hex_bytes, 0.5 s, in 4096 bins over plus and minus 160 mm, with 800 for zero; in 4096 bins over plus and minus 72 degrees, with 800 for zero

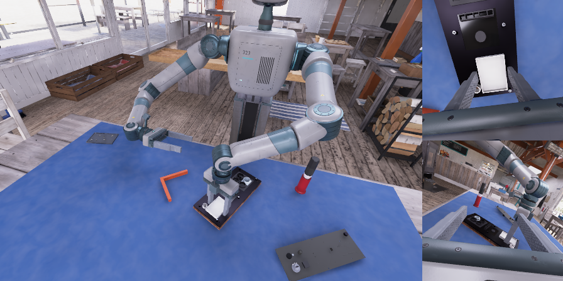R -93 543 681, 96 1 -29, -28 -26 -93, 115. L 57 694 476, 0 100 -1, 75 -1 -66, 68. Base. Camera 726, 3 61 79, 100 -4 0

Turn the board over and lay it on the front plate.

80080080080080080019185D96560280A8166DB77B800800800
